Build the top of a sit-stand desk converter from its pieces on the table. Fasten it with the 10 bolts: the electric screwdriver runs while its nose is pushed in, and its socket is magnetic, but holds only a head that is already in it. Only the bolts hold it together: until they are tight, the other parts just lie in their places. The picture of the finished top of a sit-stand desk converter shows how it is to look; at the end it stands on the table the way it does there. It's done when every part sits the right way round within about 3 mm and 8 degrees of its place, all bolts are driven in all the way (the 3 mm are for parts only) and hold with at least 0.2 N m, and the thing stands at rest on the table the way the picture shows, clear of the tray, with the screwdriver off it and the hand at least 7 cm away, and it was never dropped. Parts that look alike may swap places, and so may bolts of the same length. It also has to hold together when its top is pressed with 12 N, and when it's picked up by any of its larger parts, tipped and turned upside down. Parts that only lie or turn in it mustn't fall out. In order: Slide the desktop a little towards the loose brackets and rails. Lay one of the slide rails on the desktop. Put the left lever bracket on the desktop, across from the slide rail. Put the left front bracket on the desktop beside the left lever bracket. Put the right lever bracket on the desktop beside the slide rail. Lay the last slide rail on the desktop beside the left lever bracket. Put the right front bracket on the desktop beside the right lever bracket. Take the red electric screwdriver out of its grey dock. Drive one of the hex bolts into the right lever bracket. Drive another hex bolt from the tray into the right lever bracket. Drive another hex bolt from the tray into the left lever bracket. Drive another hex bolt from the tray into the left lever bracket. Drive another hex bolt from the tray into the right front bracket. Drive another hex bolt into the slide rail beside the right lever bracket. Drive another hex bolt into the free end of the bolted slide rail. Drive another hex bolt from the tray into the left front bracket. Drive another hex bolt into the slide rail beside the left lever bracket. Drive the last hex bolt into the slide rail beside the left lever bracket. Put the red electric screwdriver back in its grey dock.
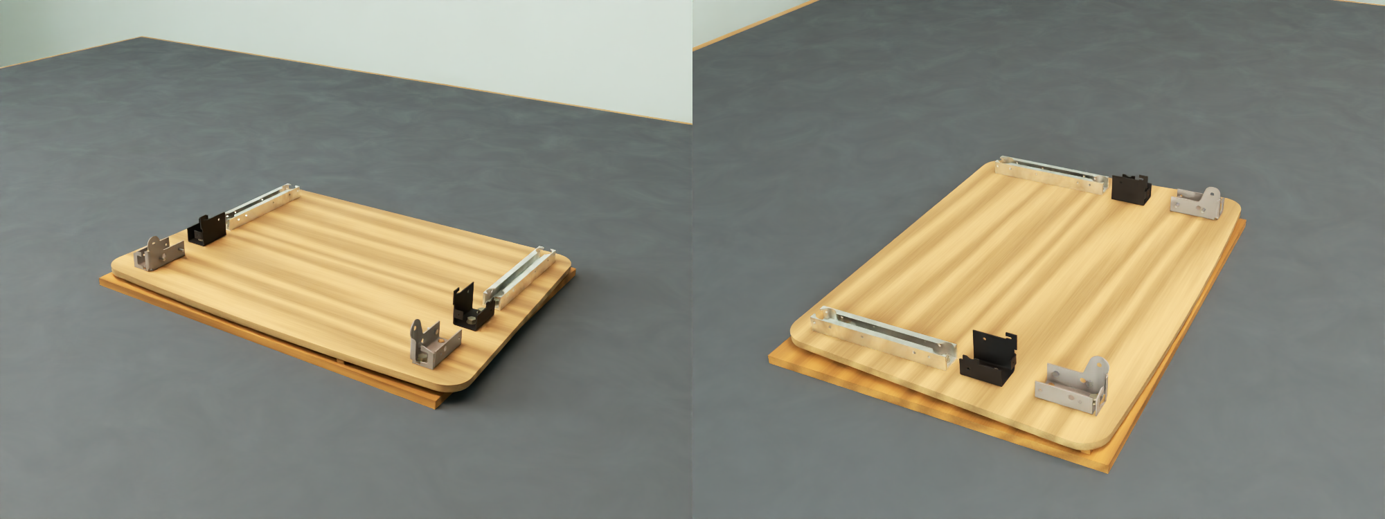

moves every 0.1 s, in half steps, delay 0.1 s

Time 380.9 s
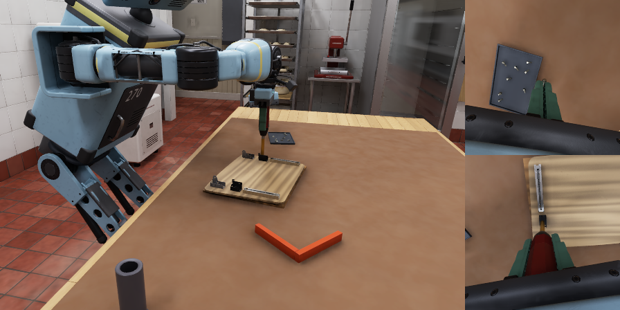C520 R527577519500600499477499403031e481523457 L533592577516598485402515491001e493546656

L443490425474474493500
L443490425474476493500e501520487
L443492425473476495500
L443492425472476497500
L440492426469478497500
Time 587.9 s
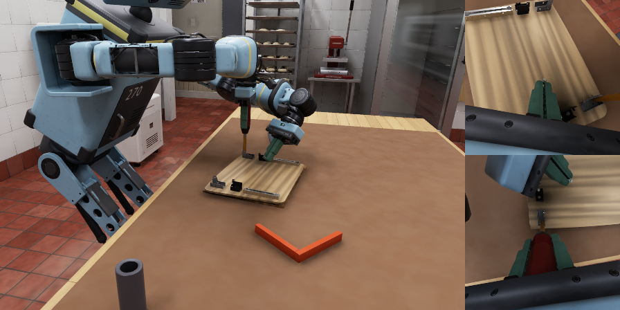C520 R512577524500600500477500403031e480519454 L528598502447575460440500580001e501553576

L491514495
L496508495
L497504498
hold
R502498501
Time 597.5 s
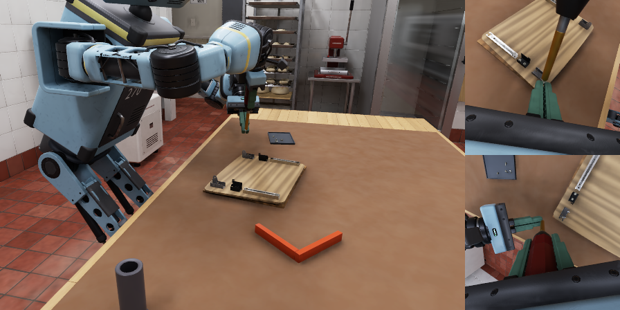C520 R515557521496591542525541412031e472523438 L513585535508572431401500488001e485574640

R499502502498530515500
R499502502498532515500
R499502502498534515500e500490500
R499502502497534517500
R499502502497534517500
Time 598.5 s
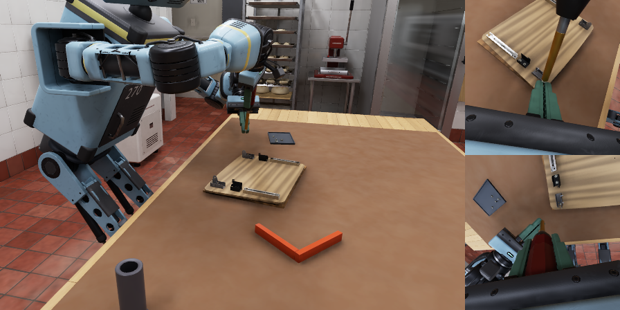C520 R515557521495591542460537416031e472521438 L514585534508572431401500488001e485574640

R499502502497534517500
R499502502498534515500
R499502502498532515500
R502502501499530513500
R502502501499518509500
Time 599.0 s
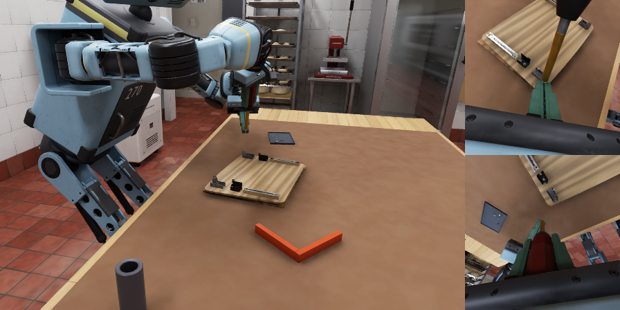C520 R515557522495591542428526435031e472519438 L514584534508572431401500488001e485574640

R500502500501504503500
R499502502501488494500
R499502502500478488500
R500500500500478488500
R500502500500482493500
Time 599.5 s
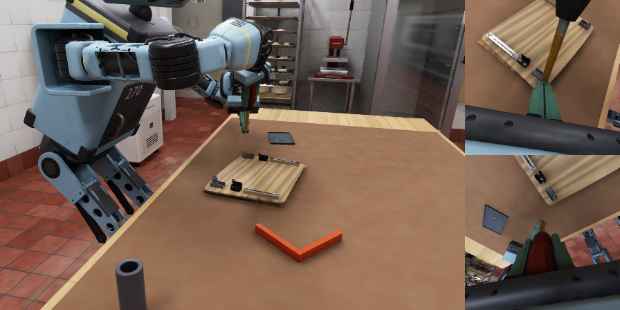C520 R515557522495591542432528432031e472519438 L514584534509572431401501488001e485574640

hold
hold
hold
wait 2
R500502500501498498500
R500502500500492496500e499494497
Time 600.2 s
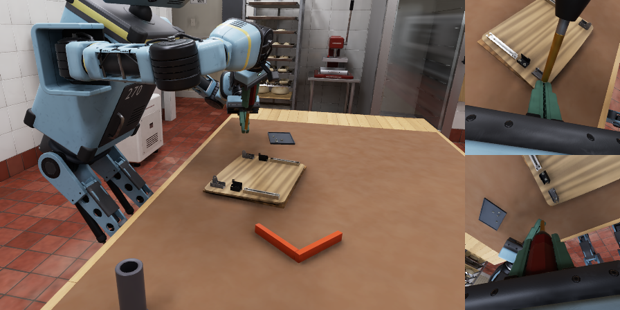C520 R515557522495591542437530428031e472520438 L514584534509572431401500488001e485574640

R500500500500486493500
R500500500499478490500
R500498500501472487500
R498502499502468485500
R497502501500466484500
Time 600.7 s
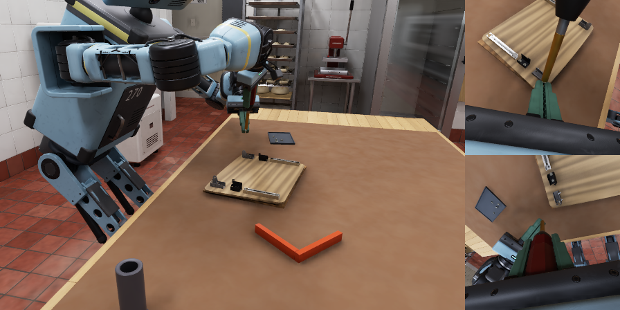C520 R515557522495591542455536418031e472520438 L514584534509572431401501488001e486575640

R499502502500466484500
R499502502500466484500
R500502500502466485500
R500502500502466485500
R500502500499466486500e501500503
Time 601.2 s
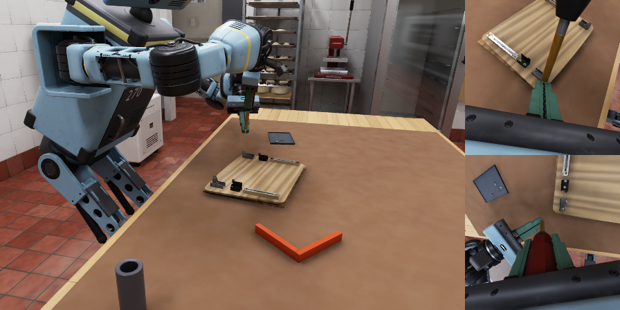C520 R515557521495590542489542410031e472522438 L514584534509572431401500488001e486575640

R499502502499466486500
R499502502500468484500
R497502501500468484500
R498498499502466485500
R500500500501466487500
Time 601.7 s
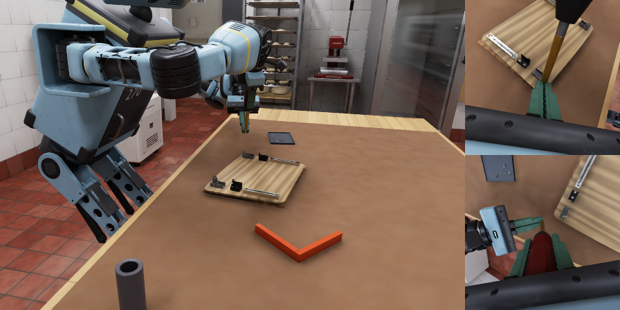C520 R515558522496591542524542412031e472523438 L514584534509572431401500488001e486574640

R501500498501470487500
R500500500499478490500
R498500499499492497500
R498500499498506503500
R498500499499518509500e498490499
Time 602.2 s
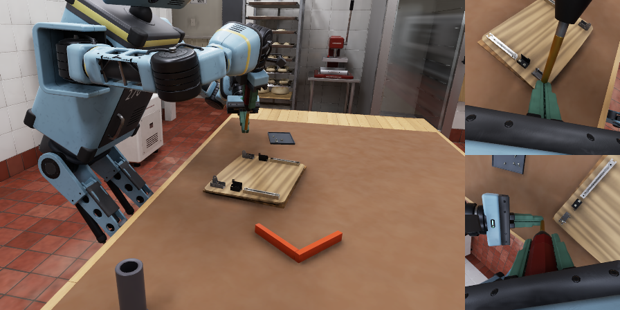C520 R515558522496591542543540419031e472525438 L513584534509572431401500488001e486574640

R500500500498524511500
R501500498496518510500
R501500498499510506500
hold
R498498499
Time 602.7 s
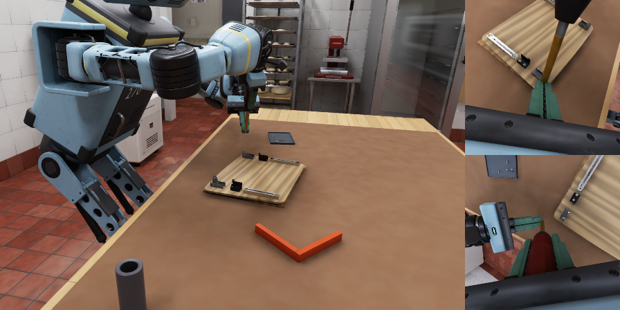C520 R515558521495590542528542414031e472524438 L514584534508571431401500488001e485574640

hold
hold
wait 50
L500500500500500500514
hold
hold
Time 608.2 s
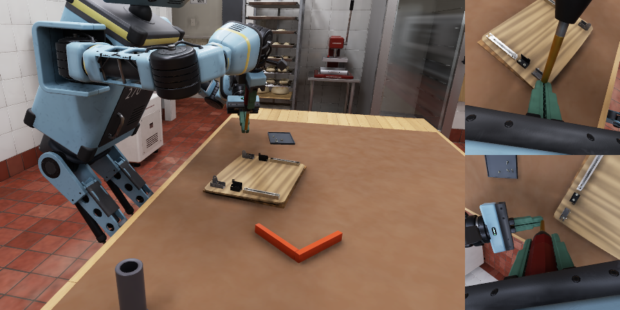C520 R515558521496591542528542413031e472524438 L514584534508571431401500488009e485574640

hold
hold
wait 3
R501496498 L499500502
R502492497497502501500 L499496506
R504488493497504501500 L500490512
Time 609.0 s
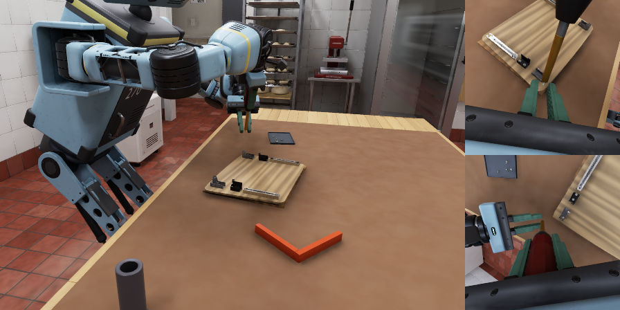C520 R515558521495591542528541413031e472524438 L513584534508571431401500488015e485574640

R511492493493508500500 L501482522502498501500
R520496491487514502500 L502476534504498500500
R527504491483520501500 L510478548510498504500
R534512490480524502500 L522488560516496505500
R537514492477528503500 L535502566524494507500
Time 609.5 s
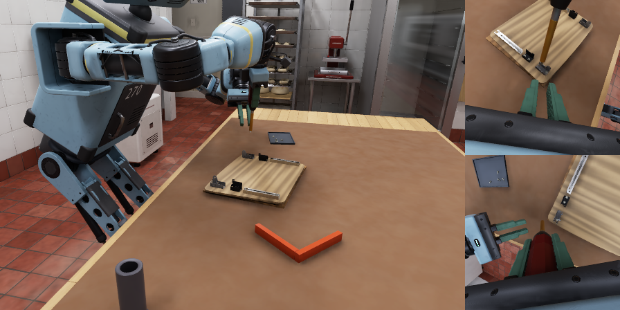C520 R519557519498594533518533407031e473520441 L514579542509574433401500487015e486569646

R538516491476528504500 L544514569530492509500
R538514491476528504500 L550524571533492511500
R538514491477528503500 L553528575534490509500
R536516491478526501500 L553528575534490509500
R530520493480522502500 L553526575535490508500
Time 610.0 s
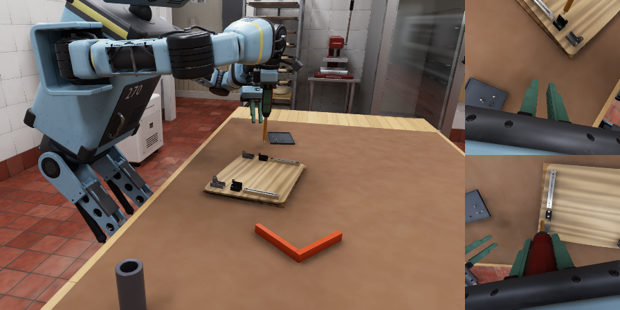C520 R529561517501599512491512401031e479515452 L527584561506590456402496479015e489561649

R522524495485516502500e512494533 L553526575535488508500
R514526497490512501500 L553524575536488506500e521482489
R507520500 L547522569534490506500
R503510499 L543520559528490503500
R497516498 L527538544523492505500
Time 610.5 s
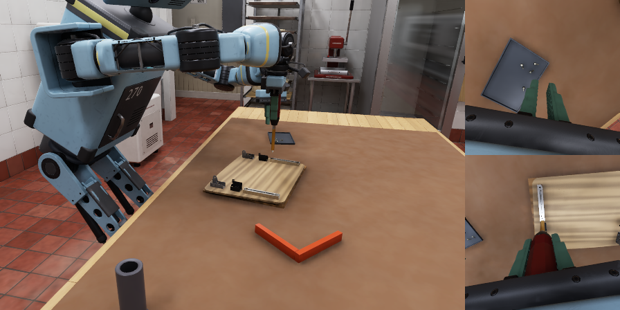C520 R535567516501600500477500403031e481514460 L541590582502599488405498468015e494555647

R500502500500500500500 L517536529515496502500
L507532516509498501500
L501526505
L497518501
L498510499
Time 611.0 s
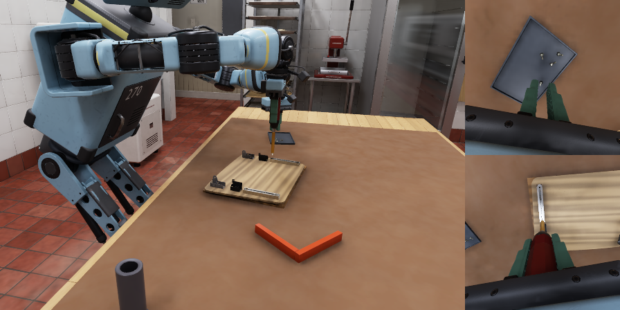C520 R535569515500600500477500403031e481515460 L545599589500600501407500464015e495556646

hold
L500500500
hold
hold
hold
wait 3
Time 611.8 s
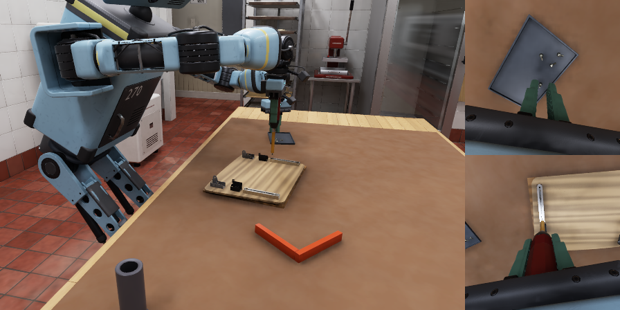C520 R535569515500600500477500403031e481515460 L545600589500600501407500464015e494556646

hold
hold
hold
hold
hold
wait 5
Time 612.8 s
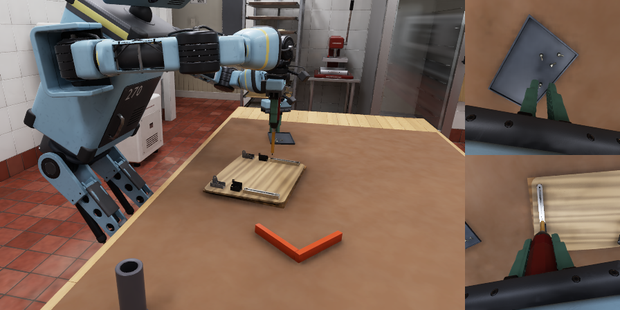C520 R535569515500600500477500403031e481515460 L545600589500600501407500464015e494556646

hold
hold
hold
hold
hold
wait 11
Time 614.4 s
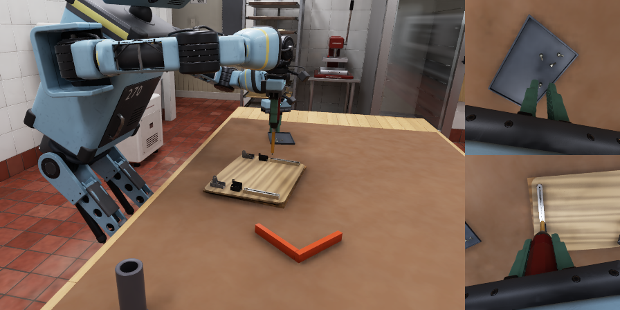C520 R535569515500600500477500403031e481515460 L545600589500600501407500464015e494556646

hold
hold
hold
hold
hold
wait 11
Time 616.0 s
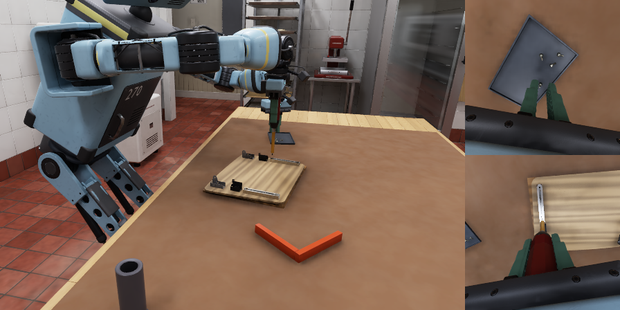C520 R535569515500600500477500403031e481515460 L545600589500600501407500464015e494556646

hold
hold
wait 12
L500502500500500500497
L500504500
L499508502
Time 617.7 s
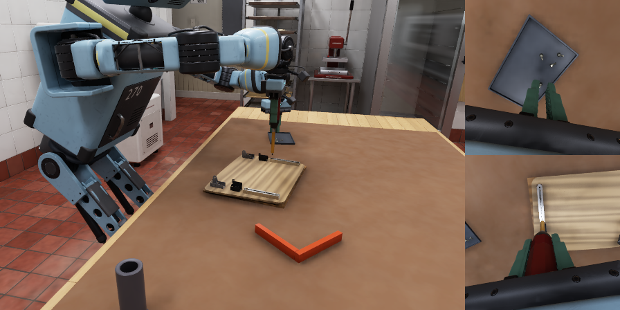C520 R535569515500600500477500403031e481515460 L545600589500600501407500464012e494557646

L499510502500502500500
L501514503
L502518501
L500518500500502500503
L500516500
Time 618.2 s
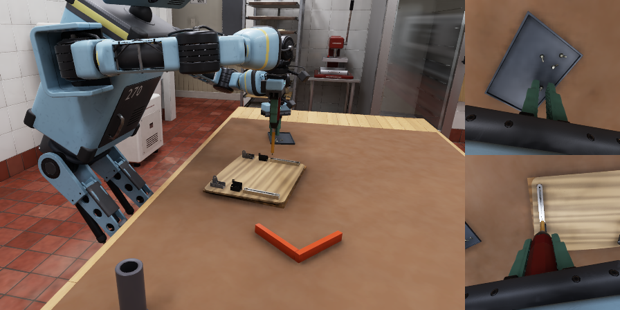C520 R535569515500600500477500403031e481515460 L545604589500600501406500465012e494558646

L500512500498500499497
L500508500
L502508501501500498497
L503508499
L504508500500500500497
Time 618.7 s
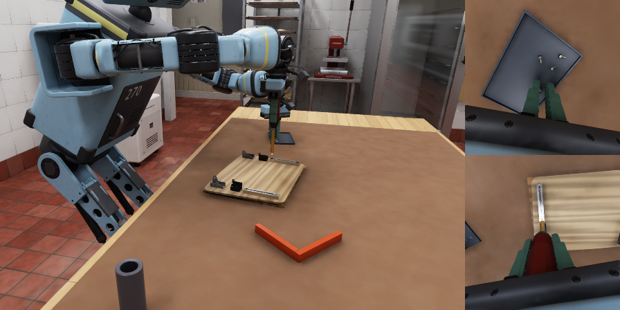C520 R534569515500600500477500403031e481515460 L545606589500600500406500466011e493559646

hold
L506508501499498497497
hold
hold
L502508501500500500507
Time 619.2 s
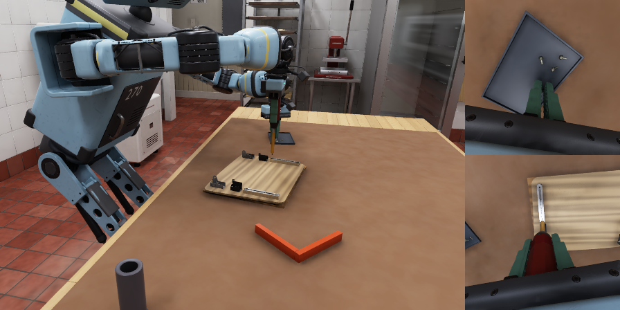C520 R535569515500600500477500403031e481515460 L545606589500600500406500465006e493559646

hold
hold
hold
hold
hold
hold
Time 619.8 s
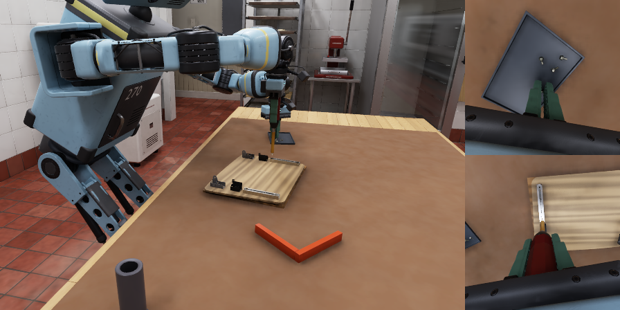C520 R535569515500600500477500403031e481515460 L545606589500600500406500465006e493559646

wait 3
L499504502500500500490
L501502503
L502498501
L504494500
L509492501
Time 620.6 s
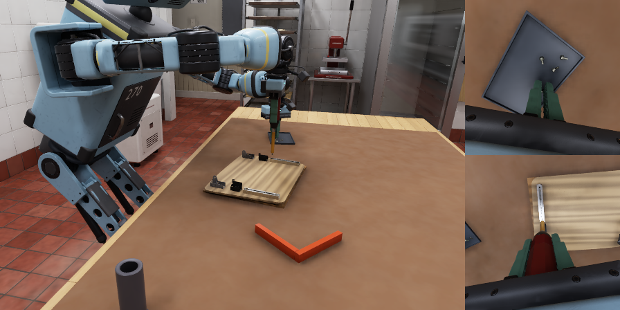C520 R535569515500600500477500403031e481515460 L546606589500600500406500465006e493559646

L511496502
L509502501
L505506499
L503506499
L502504501
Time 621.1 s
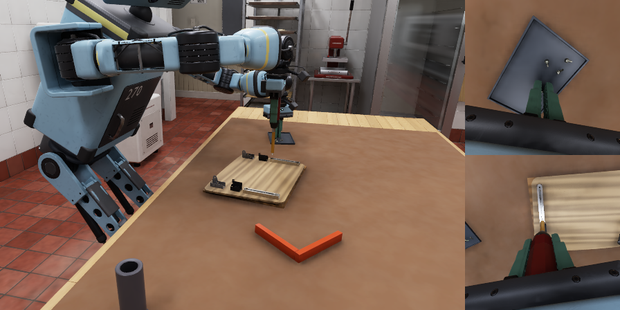C520 R535569515500600500477500403031e481515460 L548606589500600500406500465006e494558644

hold
L500502500
L500502500500500500514
L500502500500500500505
hold
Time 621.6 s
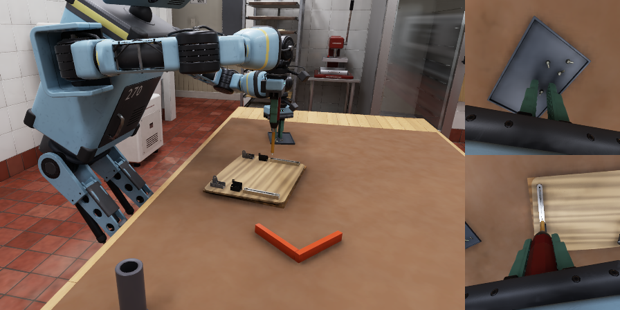C520 R535569515500600500477500403031e481515460 L548606589500600500406500465020e494558644

L500496500
L499490502503500499504
L496482507504500500500
L493478512506500501500
L492476516508500502500
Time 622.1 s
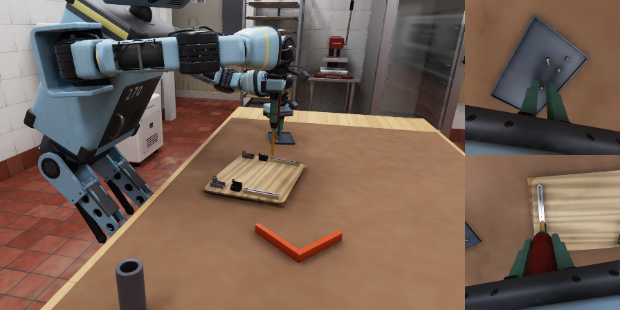C520 R535569515500600500477500403031e481515460 L547604590500600502406501465015e495558644

L493478515510500504500
L494486510507500504500
L494494506
L498498503502500501500
hold
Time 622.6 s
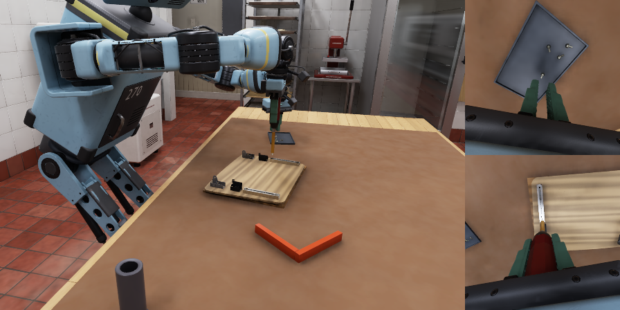C520 R535569515500600500477500403031e481515460 L546600593497600508406500465015e495555645

hold
hold
hold
hold
hold
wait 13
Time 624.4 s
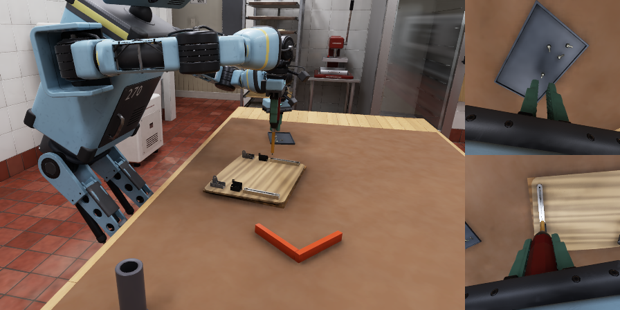C520 R535569515500600500477500403031e481515460 L546600593497600508406500465015e496555645

hold
hold
hold
hold
hold
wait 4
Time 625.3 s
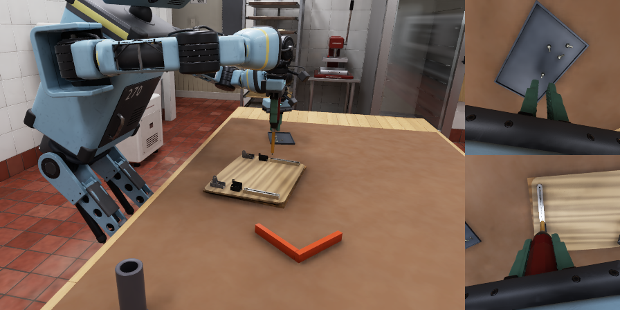C520 R535569515500600500477500403031e481515460 L546600593497600508406500465015e496555645

hold
hold
hold
hold
hold
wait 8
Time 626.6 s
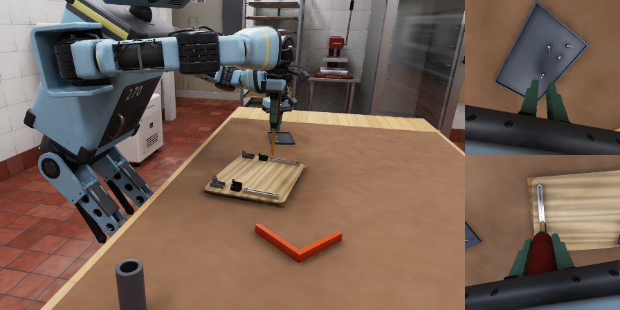C520 R535569515500600500477500403031e481515460 L546600593497600508406500465015e496555645

hold
hold
hold
hold
hold
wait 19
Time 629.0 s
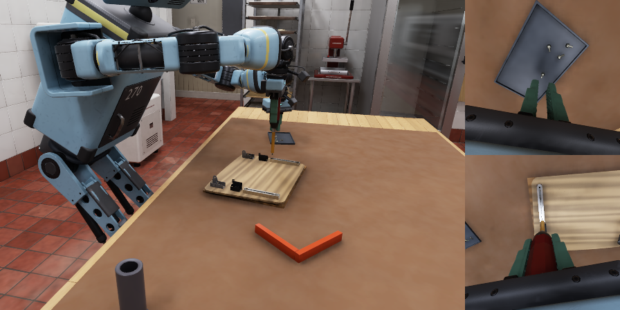C520 R535569515500600500477500403031e481515460 L546600593497600508406500465015e496555645

hold
hold
hold
hold
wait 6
L498500499500500500493
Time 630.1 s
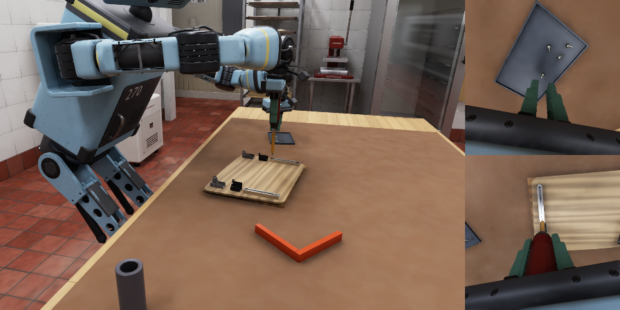C520 R535569515500600500477500403031e481515460 L546600593497600508406500465015e496555645

R499500502 L500502500500502500500
R499504502 L500504500500504500500
R499512502 L502508501500506500500
R499520502 L501514503500510500500
R500520500 L502516504500510500500
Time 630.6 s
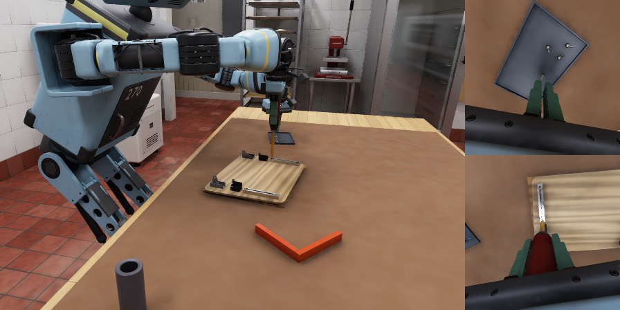C520 R535572516500600500477500403031e482517460 L546602593498600508405500470005e495556645

R498518499 L502516504500510500500
R500510500 L501516503500510500500
R500506500 L501516503
R502504501 L501512503500502500500
L500508500
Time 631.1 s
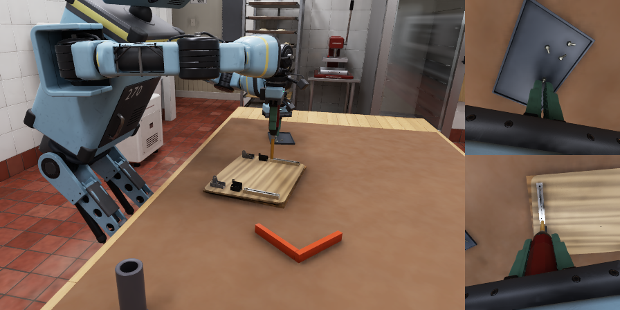C520 R535575516500600500477500403031e482518459 L546605594498600509403500476005e495557645

L500504500
hold
L501500498500500500494
hold
hold
